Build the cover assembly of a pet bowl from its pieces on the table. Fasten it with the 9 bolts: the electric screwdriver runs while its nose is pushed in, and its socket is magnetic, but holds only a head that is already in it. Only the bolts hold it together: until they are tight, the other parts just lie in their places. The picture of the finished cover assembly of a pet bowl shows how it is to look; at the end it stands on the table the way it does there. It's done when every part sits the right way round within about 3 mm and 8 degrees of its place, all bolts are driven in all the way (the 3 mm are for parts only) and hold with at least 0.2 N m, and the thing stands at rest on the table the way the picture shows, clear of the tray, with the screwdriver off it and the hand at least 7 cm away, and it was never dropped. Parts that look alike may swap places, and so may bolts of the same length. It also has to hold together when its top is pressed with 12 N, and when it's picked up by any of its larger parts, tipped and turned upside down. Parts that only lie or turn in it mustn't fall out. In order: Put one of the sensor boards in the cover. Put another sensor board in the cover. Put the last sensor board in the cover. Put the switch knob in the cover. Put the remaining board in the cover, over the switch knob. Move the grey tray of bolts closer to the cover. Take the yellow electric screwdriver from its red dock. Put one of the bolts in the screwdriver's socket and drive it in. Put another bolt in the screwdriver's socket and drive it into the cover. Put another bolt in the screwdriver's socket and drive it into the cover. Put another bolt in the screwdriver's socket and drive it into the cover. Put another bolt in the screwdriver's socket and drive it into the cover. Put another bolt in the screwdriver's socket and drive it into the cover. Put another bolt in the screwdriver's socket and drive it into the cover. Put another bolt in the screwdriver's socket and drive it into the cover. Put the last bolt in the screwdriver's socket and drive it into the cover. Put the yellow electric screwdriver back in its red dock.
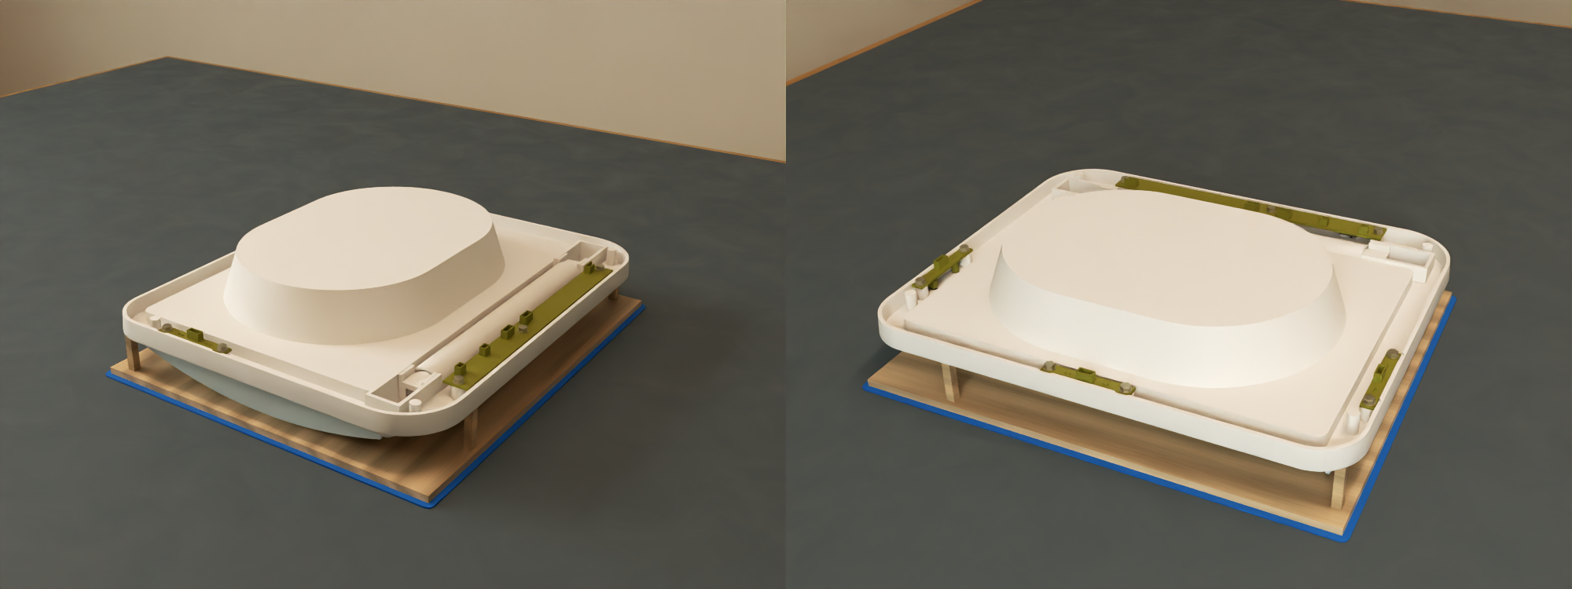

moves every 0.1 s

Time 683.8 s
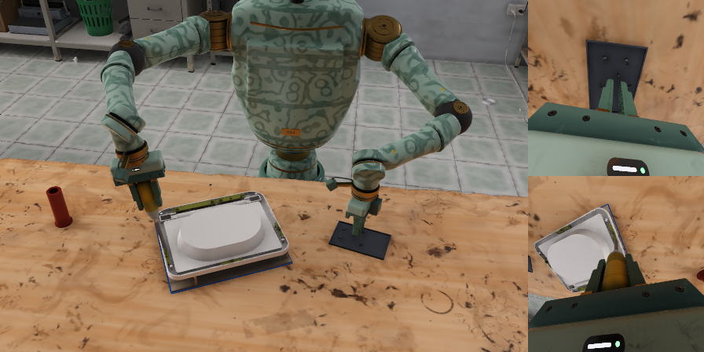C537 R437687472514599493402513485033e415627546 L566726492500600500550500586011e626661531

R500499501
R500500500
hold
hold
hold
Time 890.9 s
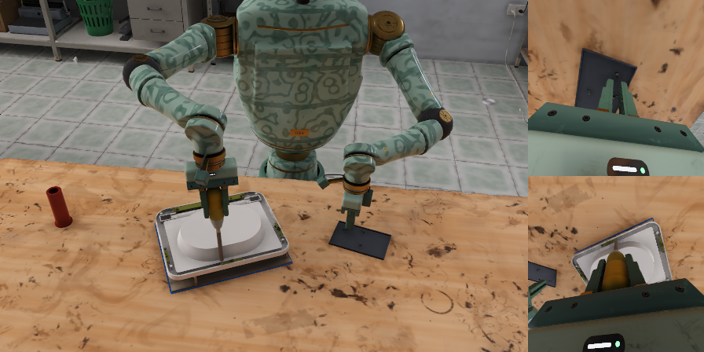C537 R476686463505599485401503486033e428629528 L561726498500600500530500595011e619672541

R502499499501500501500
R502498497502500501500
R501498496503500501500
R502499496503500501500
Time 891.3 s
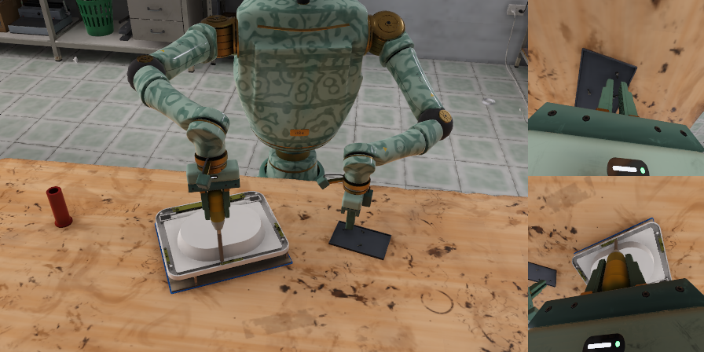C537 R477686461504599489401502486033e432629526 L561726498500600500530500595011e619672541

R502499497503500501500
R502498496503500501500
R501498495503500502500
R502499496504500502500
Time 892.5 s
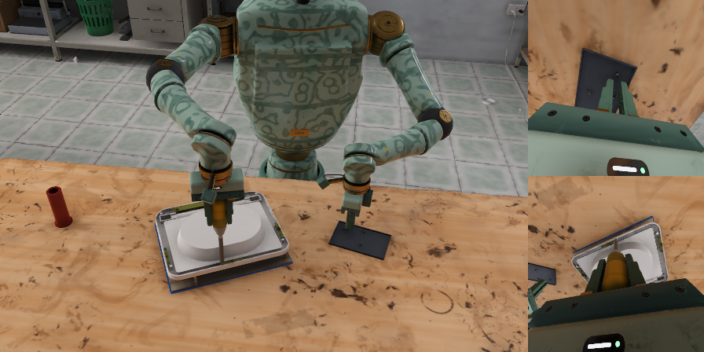C537 R478686457500600500401500486033e444629521 L561726498500600500530500595011e619672541

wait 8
R500499500
R500500501
hold
R499499501
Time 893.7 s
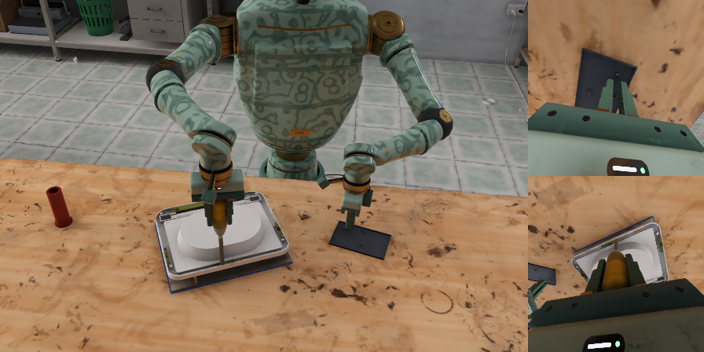C537 R478687457500600500401500486033e444629521 L561726498500600500530500595011e619672541

hold
R500498500
hold
R501499500
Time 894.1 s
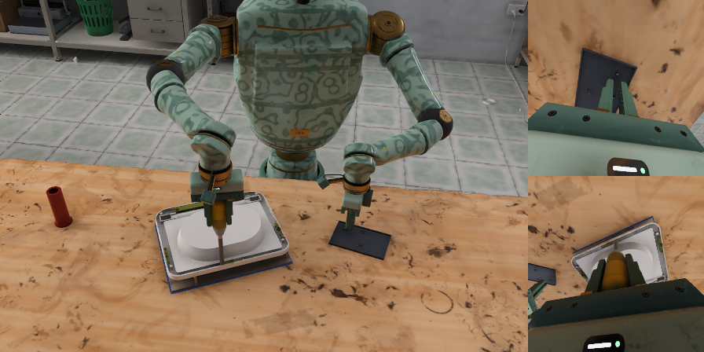C537 R478687457500600500401500486033e444629521 L561726498500600500530500595011e619672541

hold
R501499501
R501499501
hold
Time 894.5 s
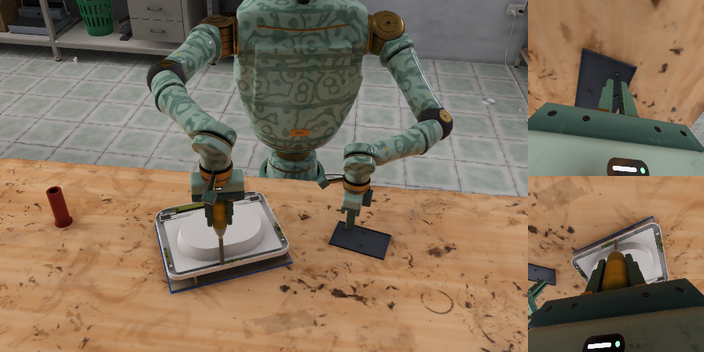C537 R478687457500600500401500486033e444629521 L561726498500600500530500595011e619672541

R500499502
hold
R499499501
R499499500
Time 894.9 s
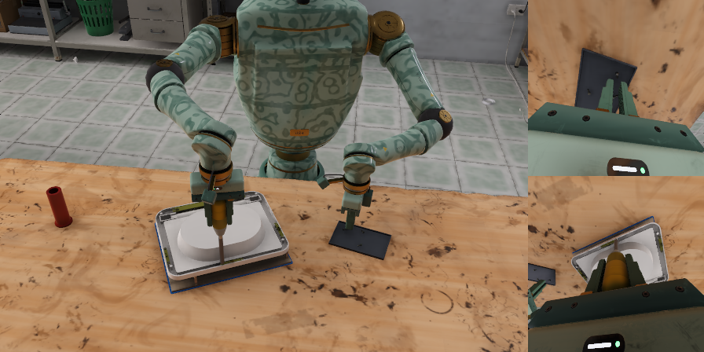C537 R478687458500600500401500486033e444629521 L561726498500600500530500595011e619672541

hold
R500499500
hold
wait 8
R500498501
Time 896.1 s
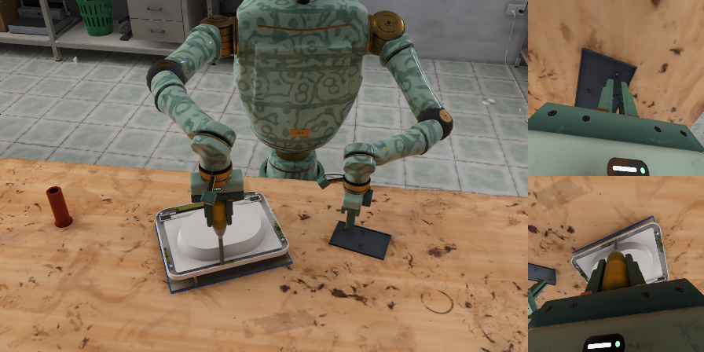C537 R478687457500600500401500486033e444629521 L561726498500600500530500595011e619672541

hold
R499498501
hold
R500498500
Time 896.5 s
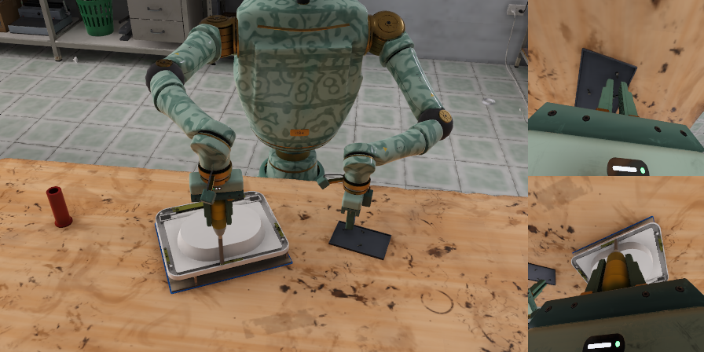C537 R478687458500600500401500486033e443629521 L561726498500600500530500595011e619672541

R501499499
hold
hold
R501499501
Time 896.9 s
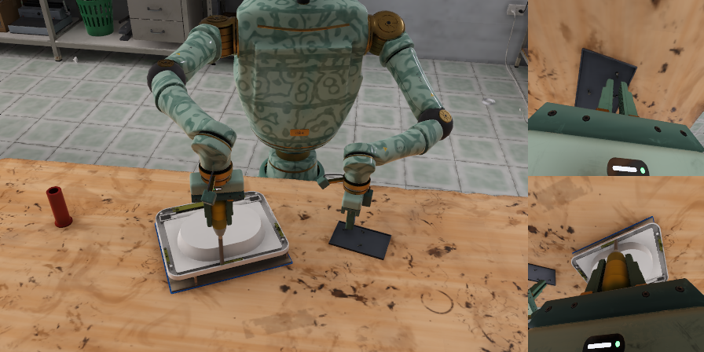C537 R478687457500600500401500486033e444629521 L561726498500600500530500595011e619672541

R501499502
hold
R500499502
R499499502
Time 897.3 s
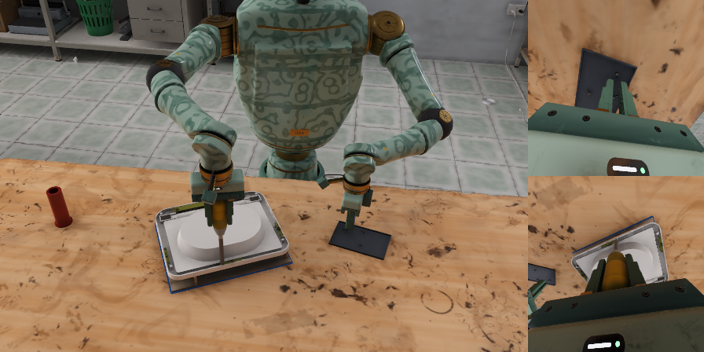C537 R478687458500600500401500486033e444629521 L561726498500600500530500595011e619672541

R498499501
R498499500
R499499500
R500499500
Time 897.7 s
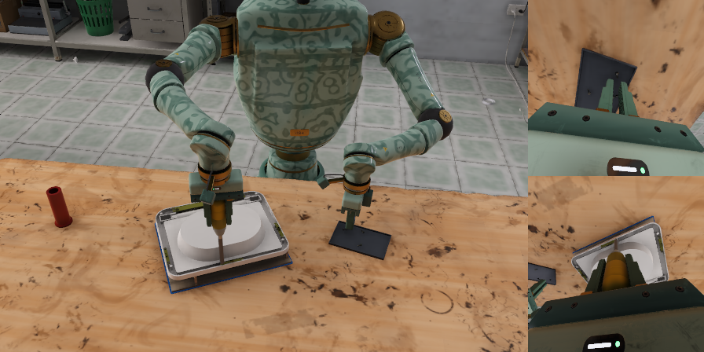C537 R478687457501600500401501486033e443629521 L561726498500600500530500595011e619672542

R501499500
hold
hold
hold
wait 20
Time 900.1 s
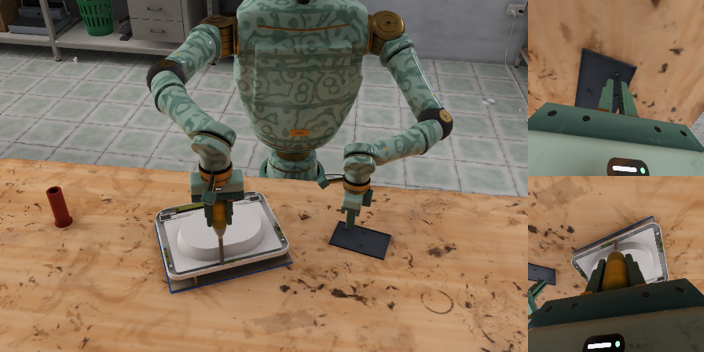C537 R478687457500600500401500486033e444629521 L561726498500600500530500595011e619672541

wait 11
R500500501
R501501501
R501503501
R501504501
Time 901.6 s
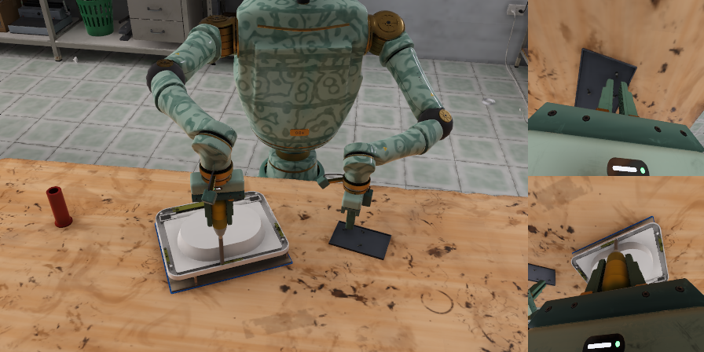C537 R478687458499600500401499486033e444630521 L561726498500600500530500595011e619672541

R500504501
R500504501
R500504500
R500504500
